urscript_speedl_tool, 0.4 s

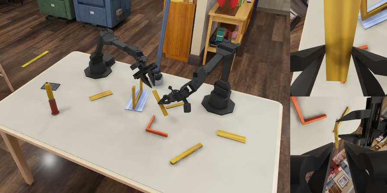R 41 831 1161, 40 59 -70, 77 -63 -9, 18. L 95 900 1092, -77 63 9, 46 45 77, 43. Camera 1843, 0 62 79, 100 0 0

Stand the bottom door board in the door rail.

speedl(in_tool([0.012, -0.021, 0.075, 0.02, -0.02, 0.01]), a=5) # right
rq_move(181) # right
speedl(in_tool([0.000, 0.000, 0.000, 0.00, 0.00, 0.00]), a=5) # left
rq_move(107) # left
